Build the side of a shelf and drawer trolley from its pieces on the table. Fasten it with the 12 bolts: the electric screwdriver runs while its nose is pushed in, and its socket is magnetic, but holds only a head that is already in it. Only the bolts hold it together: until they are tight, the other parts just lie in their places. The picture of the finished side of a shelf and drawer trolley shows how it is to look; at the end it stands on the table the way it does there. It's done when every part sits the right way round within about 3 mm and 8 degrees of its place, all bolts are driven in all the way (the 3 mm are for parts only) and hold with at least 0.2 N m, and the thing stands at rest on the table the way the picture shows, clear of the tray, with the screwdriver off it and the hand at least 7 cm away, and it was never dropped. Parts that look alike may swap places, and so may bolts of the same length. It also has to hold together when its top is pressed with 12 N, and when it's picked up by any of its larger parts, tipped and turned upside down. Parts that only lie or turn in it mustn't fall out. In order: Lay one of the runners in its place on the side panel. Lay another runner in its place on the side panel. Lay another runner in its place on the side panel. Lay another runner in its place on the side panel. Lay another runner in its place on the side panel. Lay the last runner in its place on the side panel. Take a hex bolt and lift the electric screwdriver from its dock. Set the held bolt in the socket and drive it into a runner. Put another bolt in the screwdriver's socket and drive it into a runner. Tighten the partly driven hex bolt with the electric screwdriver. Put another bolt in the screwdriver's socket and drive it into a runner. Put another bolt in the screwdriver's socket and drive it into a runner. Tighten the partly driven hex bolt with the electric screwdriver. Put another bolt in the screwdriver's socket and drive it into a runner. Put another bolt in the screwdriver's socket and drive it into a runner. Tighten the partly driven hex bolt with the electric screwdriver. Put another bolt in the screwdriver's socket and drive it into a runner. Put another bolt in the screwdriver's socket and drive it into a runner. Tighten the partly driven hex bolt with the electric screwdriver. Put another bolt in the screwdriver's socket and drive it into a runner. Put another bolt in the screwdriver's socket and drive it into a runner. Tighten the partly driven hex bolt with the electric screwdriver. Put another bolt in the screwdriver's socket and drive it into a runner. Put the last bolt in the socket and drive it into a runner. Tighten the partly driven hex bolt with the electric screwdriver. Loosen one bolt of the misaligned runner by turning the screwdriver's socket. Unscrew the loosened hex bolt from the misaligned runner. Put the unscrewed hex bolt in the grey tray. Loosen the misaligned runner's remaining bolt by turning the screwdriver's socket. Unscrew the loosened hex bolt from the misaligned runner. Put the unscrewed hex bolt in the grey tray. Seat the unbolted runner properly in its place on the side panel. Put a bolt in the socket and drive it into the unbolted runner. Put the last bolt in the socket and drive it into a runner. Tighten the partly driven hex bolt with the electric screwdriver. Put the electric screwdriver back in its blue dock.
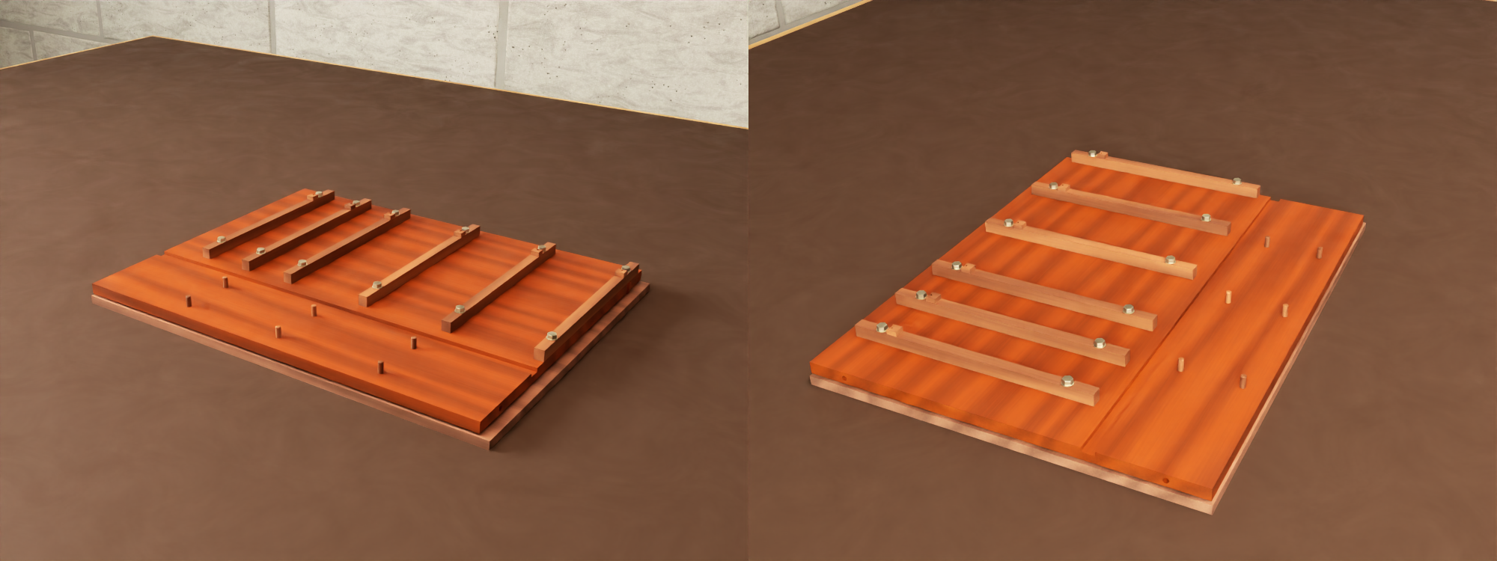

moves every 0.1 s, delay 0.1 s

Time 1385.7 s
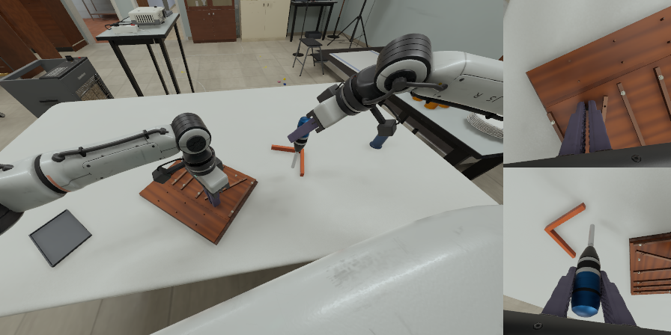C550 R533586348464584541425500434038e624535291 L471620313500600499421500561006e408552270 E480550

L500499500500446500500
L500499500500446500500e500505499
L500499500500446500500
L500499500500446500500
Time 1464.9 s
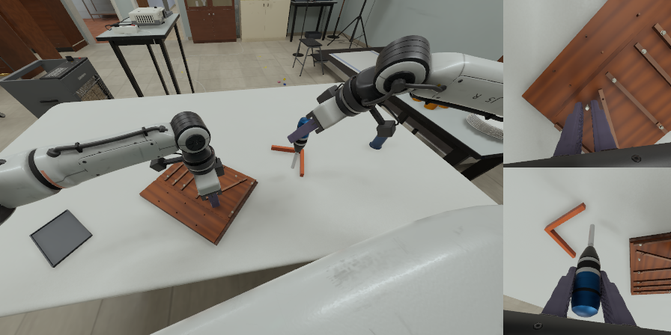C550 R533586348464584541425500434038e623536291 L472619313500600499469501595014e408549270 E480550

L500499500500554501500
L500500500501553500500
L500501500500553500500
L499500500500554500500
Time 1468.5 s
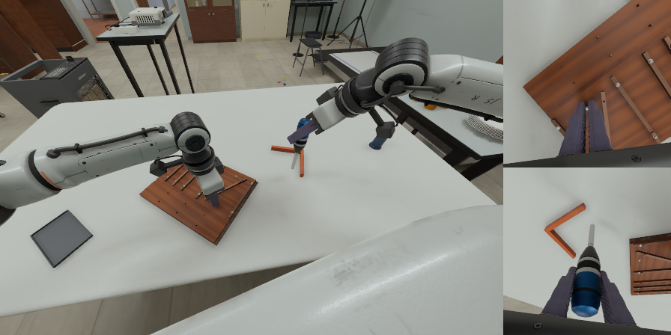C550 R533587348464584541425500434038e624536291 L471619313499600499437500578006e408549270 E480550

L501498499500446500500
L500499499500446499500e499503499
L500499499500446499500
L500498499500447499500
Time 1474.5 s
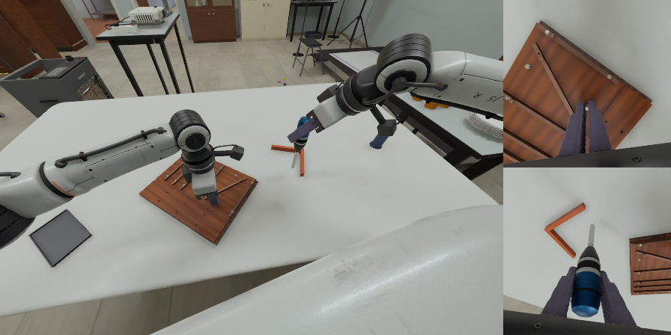C550 R533586348464584541425500434038e623535291 L470618311501600500526500403006e409556269 E480550

hold
L500500500
L500500500501500500514
L500500499501500500508
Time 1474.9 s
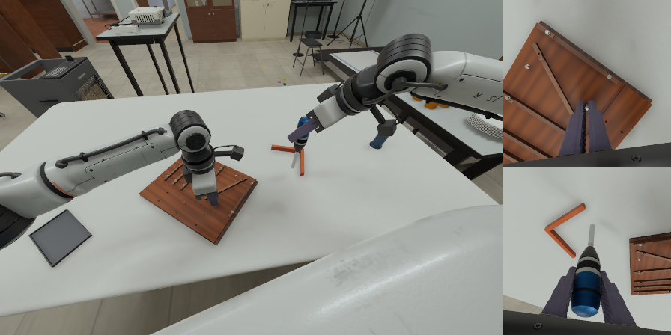C550 R533586348464584541425500434038e623535291 L470618311501600501526500403006e409556269 E480550

L500500500500500500500
hold
hold
L500500499
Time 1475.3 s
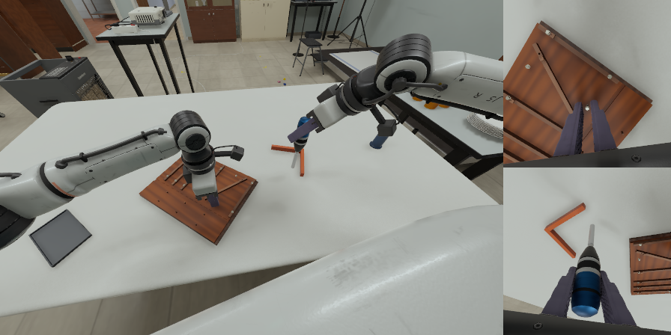C550 R533586348464584541425500434038e623535291 L470618311501600501526501403014e409556269 E480550

hold
hold
L499500500500505500500
L500500500500525500500
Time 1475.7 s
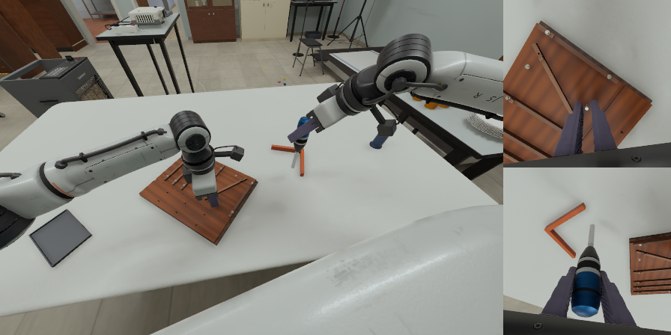C550 R533586348464584541425500434038e623535291 L470618311501600501525501403014e409557269 E480550

L500500500500545500500e499492501
L500500500500553500500
L500500500500554500500
L500500499500554500500
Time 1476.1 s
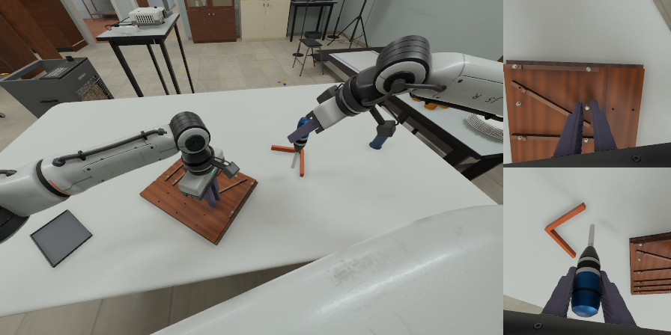C550 R533586348464584541425500434038e623535291 L469619312501600500460501409014e408555269 E480550

L500500500500554500500
L500499500500554500500e500491502
L500499500500554500500
L500499500500554500500
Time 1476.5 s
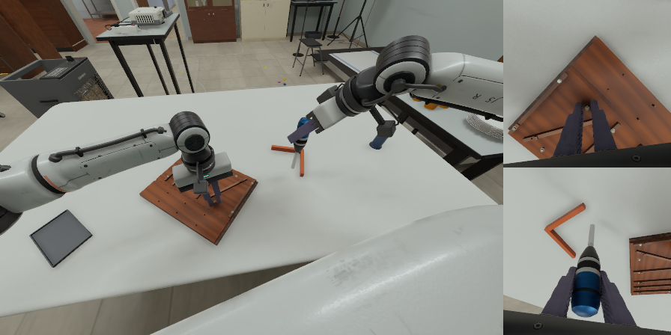C550 R533586348464584541425500434038e624536291 L470619313501600499405501468014e408552270 E480550

L500500500500553500500
L500500500500553501500
L500500500500554501500e501493502
L500500500500554500500
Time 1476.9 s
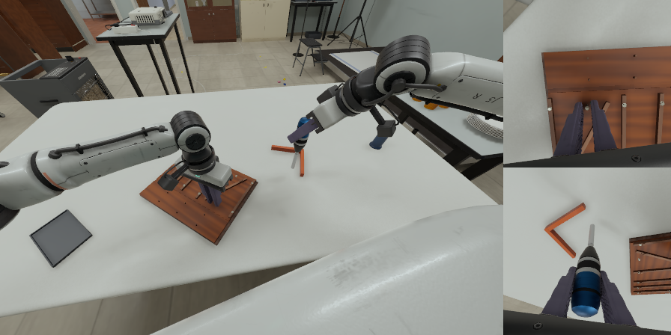C550 R533586348464584541425500434038e624535291 L471619313500600499412500548014e408550270 E480550

L500500500500554500500
L499500499500554500500e500495500
L500500499500554500500
L500500500500554500500
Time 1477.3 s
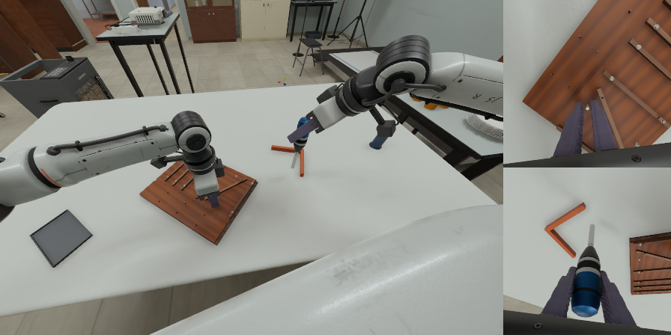C550 R533587348464584541425500434038e623536291 L472619313499600499477501597014e408549271 E480550

L500500500500554500500
L500499501500553500500e499494501
L500500500500553500500
L500500500500554500500
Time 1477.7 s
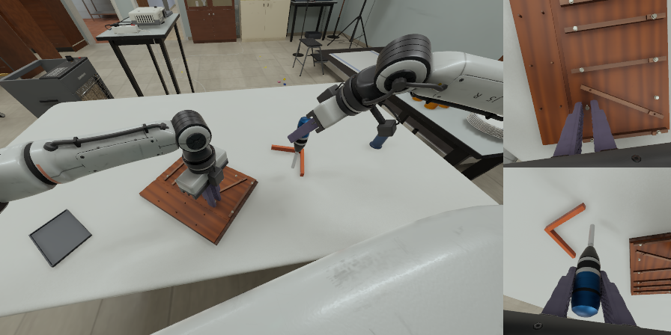C550 R533585348464584541425500434038e624535291 L472618312499600500556501583014e409545271 E480550

L500499500500554500500
L499500500500554500500e499495500
Re500496500 L500500500500554500500
L500500500500554500500
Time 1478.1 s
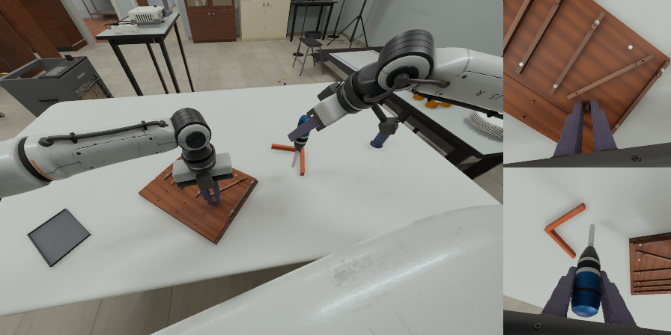C550 R533585348464584541425500434038e623535291 L472617311499600501599501515014e409544271 E480550

L500500500500549499500
L500501500500528499500
L500500500500509500500
hold
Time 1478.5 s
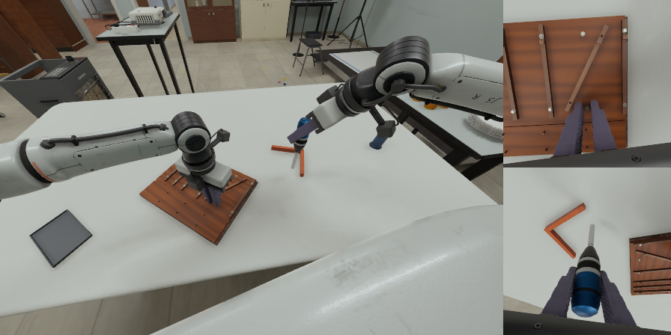C550 R533587348464584541425500434038e624536291 L471619310500600501591500460014e408544271 E480550

L500499500500500500486
hold
hold
hold
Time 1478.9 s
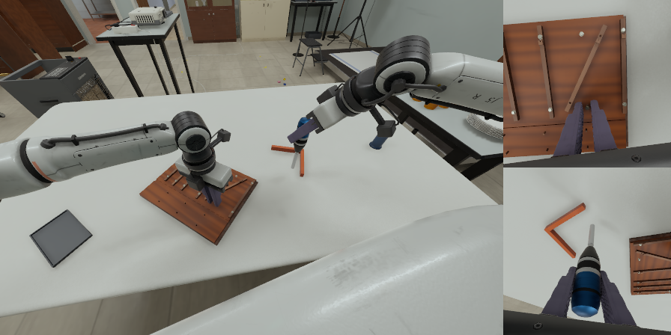C550 R533586348464584541425500434038e624536291 L471619311500600501591500459006e408544271 E480550

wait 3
L500499500
L500498500500494500500
L500498500500474500500
L500498500500455500500
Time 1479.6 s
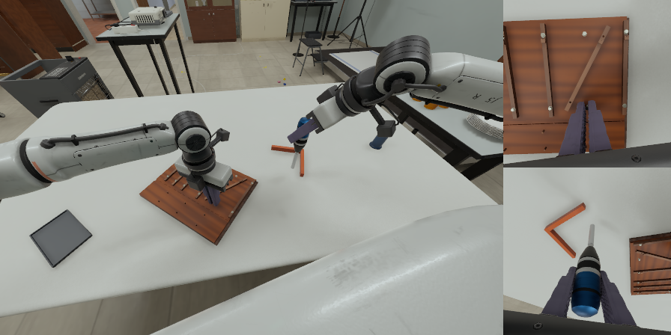C550 R533586348464584541425500434038e624536291 L471619310500600501595500468006e408544271 E480550

L500498500500448500500
L500498500500447500500e500500500
L500498500501446500500
L500499500501446500500
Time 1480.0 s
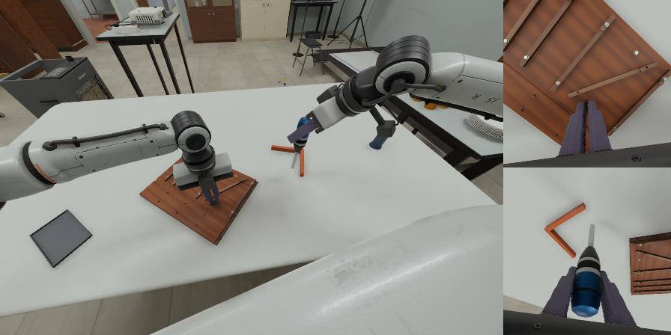C550 R533587348464584541425500434038e624536291 L472619311499600500589500545006e408545271 E480550

L500499500500446500500
L500499500499446500500e501501501
L500499499500446500500
L500499499500446500500
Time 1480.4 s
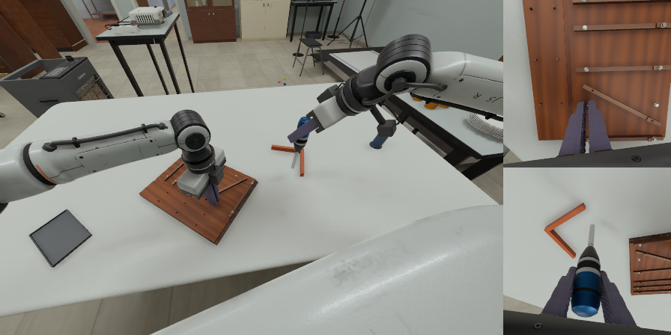C550 R533586348464584541425500434038e624535291 L472618312499600500527501596006e408546271 E480550

L500499500500447500500
L500498500500447500500e501501500
L500498500500446500500
L500499500500446500500
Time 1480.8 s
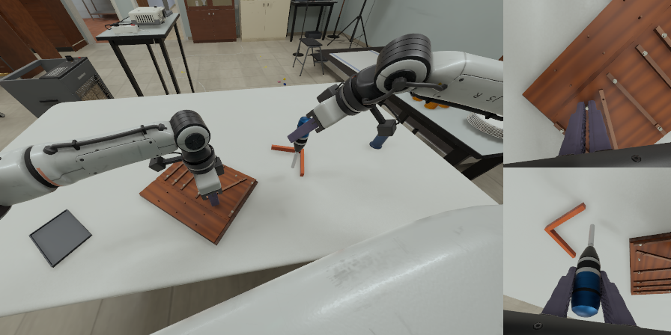C550 R533586348464584541425500434038e623536291 L471618313499600499447500585006e408548270 E480550

L500499500500446500500e500503500
L500498500500446500500
L500498500500446500500
L500498500500446500500e500502499
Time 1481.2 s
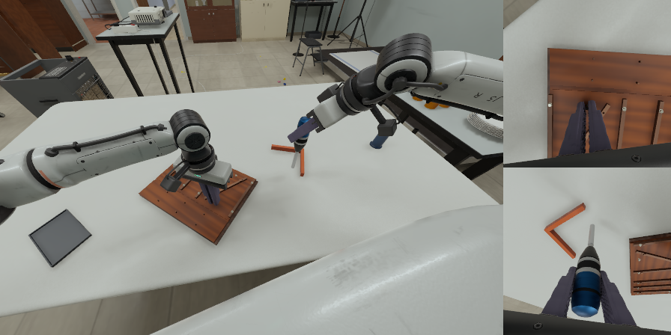C550 R533586348464584541425500434038e623536291 L470618313500600499402500518006e408549270 E480550

L500499500500446500500
L500499500500446500500
L500500499500447500500
L500501499500447499500e499504499
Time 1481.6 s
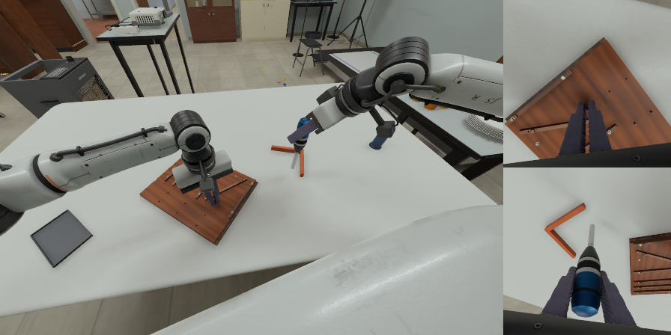C550 R533587348464584541425500434038e623536291 L469618313501600499420500440006e408552270 E480550

L500500500500446499500
L500499500500446500500
L500500499500446500500
L500500499500452500500e501504499
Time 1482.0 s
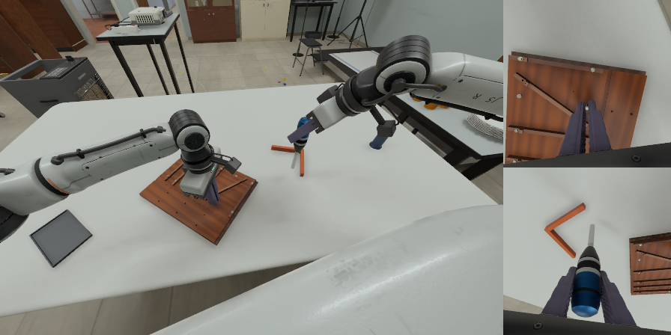C550 R533586348464584541425500434038e624536291 L469618311501600500490500400006e408554269 E480550

L500500500500472500500
L500500500500491500500
hold
hold
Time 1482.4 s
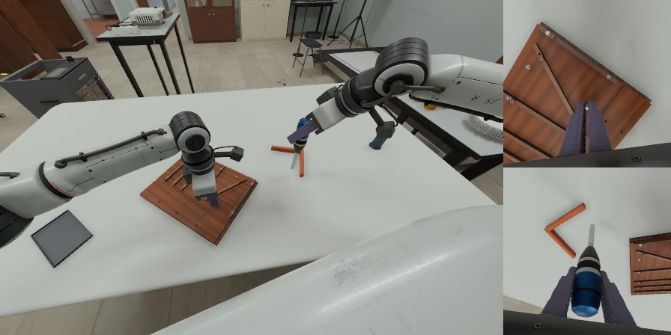C550 R533587348464584541425500434038e624536291 L470619311501600501526500403006e409556269 E480550

hold
L500500500
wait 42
L500499500
L500498500
hold
L500498500
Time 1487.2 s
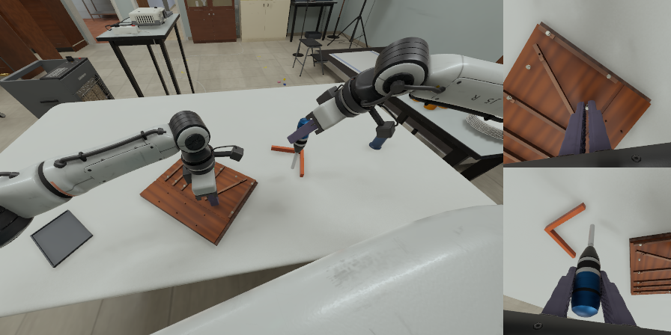C550 R533587348464584541425500434038e624536291 L470618311501600501526500403006e409556269 E480550

L500498500
L501498500
hold
hold
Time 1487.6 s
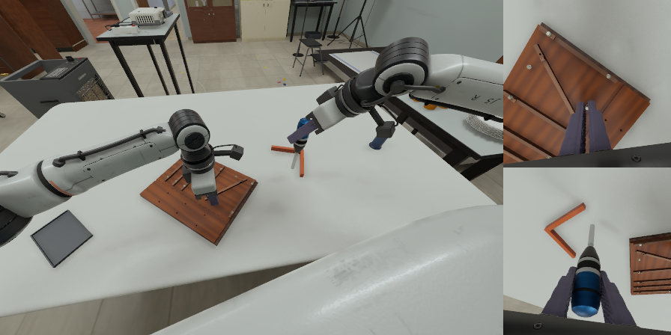C550 R533587348464584541425500434038e624536291 L470618311501600501526500403006e409556269 E480550

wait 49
L500497499
L500489499
L494482498500500501500
L482479495500501504500
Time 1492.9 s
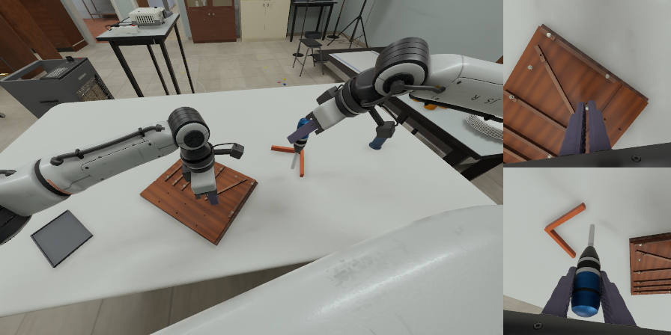C550 R533587348464584541425500434038e624536291 L470615311501600501526500403006e409555269 E480550

L469482492500502507500
L457491489500503509500
L450500487499503510500e475491485
L448503487499503511500
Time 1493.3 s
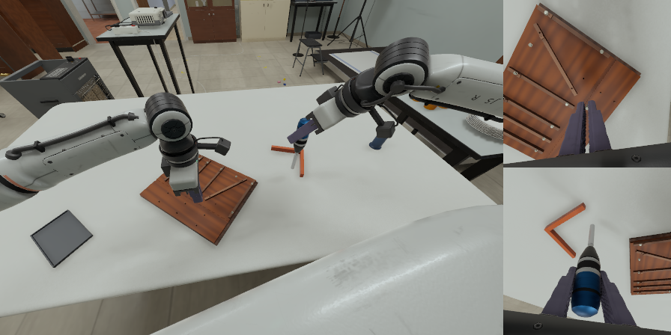C550 R533587348464584541425500434038e623536291 L457608307492600501522503403006e402550266 E480550

L448503488499504511500
L448503489499504511500
L448503490498503512500
L447503493498503512500e482492481
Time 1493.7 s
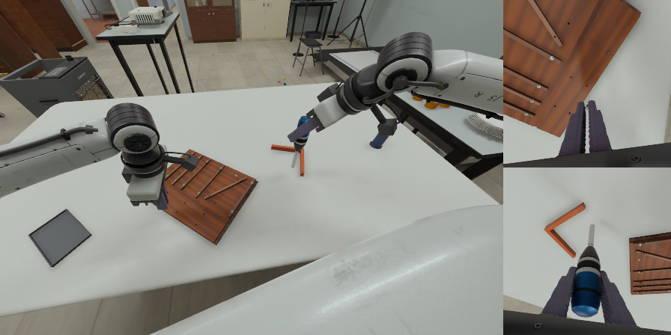C550 R533585348464584541425500434038e623535291 L434608301476597501516505401006e391546257 E480550

Re500498500 L446503494499504511500
L447503495499504511500
L448503495499503511500e486495482
L450501492499503511500
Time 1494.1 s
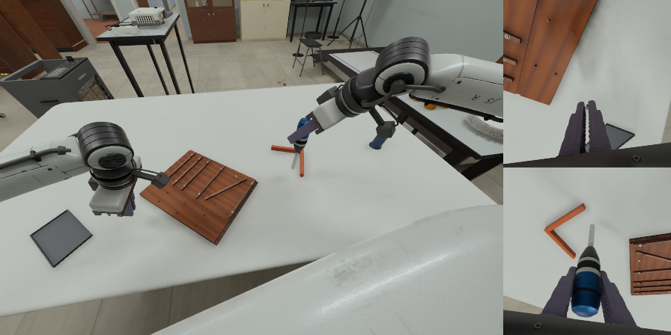C550 R533587348464584541425500434038e624536291 L411610298460592500510504401006e383545248 E480550

L451502486498503511500
L452502480498503511500
L452502478498503510500e485497471
Re500498500 L452501478498503510500
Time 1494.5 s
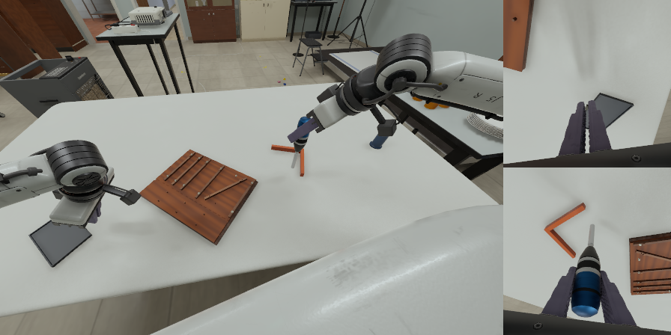C550 R533586348464584541425500434038e624536291 L389611292446584500504503400006e377543238 E480550

L457503481498502509500
L470510486499501507500
L482516490499501505500
L491517496
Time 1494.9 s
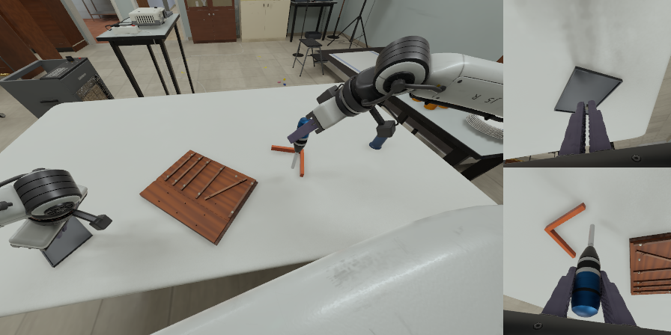C550 R533587348464584541425500434038e624536291 L372614283435576500501500400006e373543227 E480550

L497514499
hold
L500502500
L500500500
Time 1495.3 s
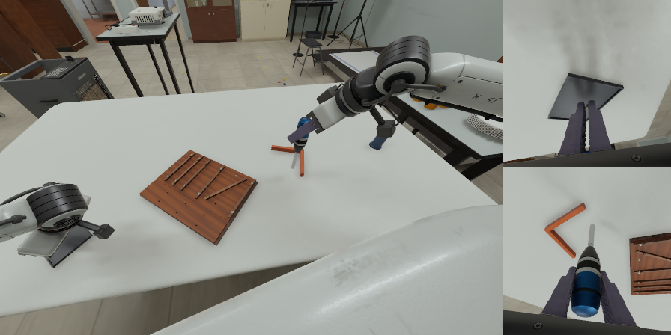C550 R533586348464584541425500434038e624536291 L369619282434575500500500400006e373545226 E480550

hold
hold
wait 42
L500502500
L500506500
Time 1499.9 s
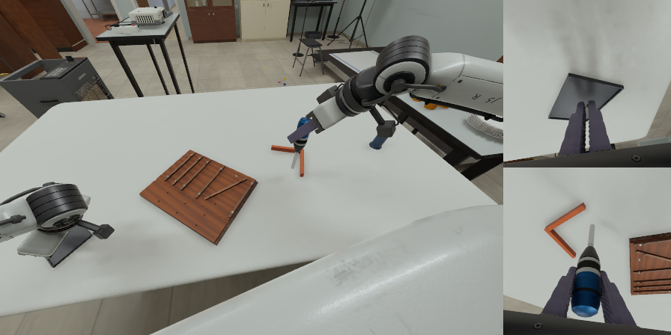C550 R533586348464584541425500434038e623536291 L369620282434575500500500400006e373545226 E480550

L501507500500500500514
L501504500500500500506
hold
hold
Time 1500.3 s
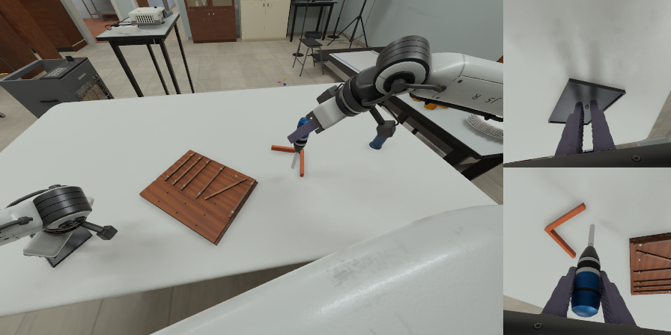C550 R533586348464584541425500434038e623536291 L370622282434575500500500400020e373546227 E480550

hold
hold
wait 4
L499497499
L499491499500500499500
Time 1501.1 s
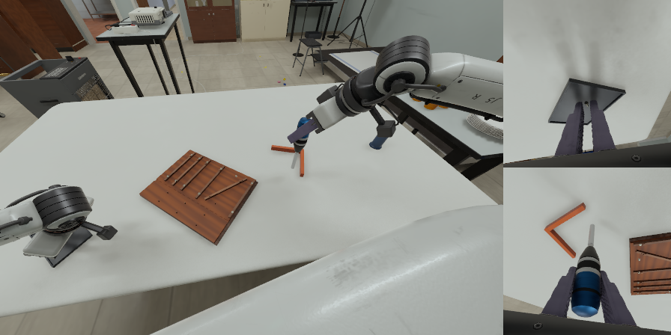C550 R533586348464584541425500434038e623536291 L370622282434575500500500400012e373546226 E480550

L498489500500500497500
L498493500500500493500
L497497500500500489500
L494499500500500486500
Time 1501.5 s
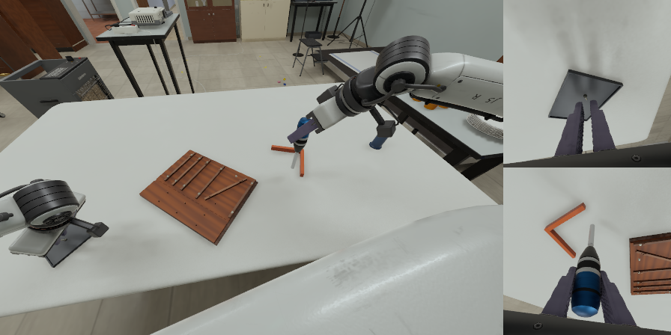C550 R533586348464584541425500434038e623536291 L369618282438579500500500400012e372544223 E480550

L494499500499500484500
L494498500500500483500
L494497500500500484500
L495497499500500486500
